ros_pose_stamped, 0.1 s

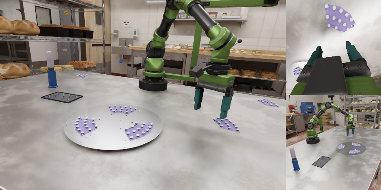R 367 329 58, 0 0 -100, 43 90 0, 80. Camera 933 319 263, -88 -36 -30, -39 92 5
pose: {position: {x: 0.3675, y: 0.3288, z: 0.0580}, orientation: {x: 0.222, y: 0.975, z: 0.002, w: 0.001}}
gripper: {position: 0.0801}

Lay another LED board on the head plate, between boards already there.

pose: {position: {x: 0.3470, y: 0.3547, z: 0.0587}, orientation: {x: 0.028, y: 1.000, z: 0.003, w: -0.002}}
